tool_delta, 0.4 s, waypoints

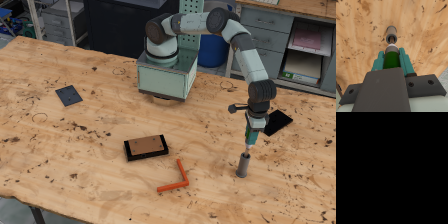R 336 946 940, 0 100 0, 5 0 -100, 33. Camera 1161, 2 66 75, 100 -3 0

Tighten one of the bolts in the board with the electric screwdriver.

R464487448500500500467
